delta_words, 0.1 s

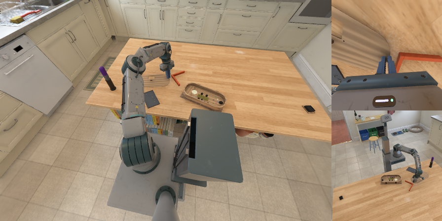R 23 642 737, 14 97 -19, 79 1 61, 6. Base. Head -80 58. Camera 668, 0 85 53, 100 0 0

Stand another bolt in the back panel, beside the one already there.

R down 6 close 6 B500500500 E501500
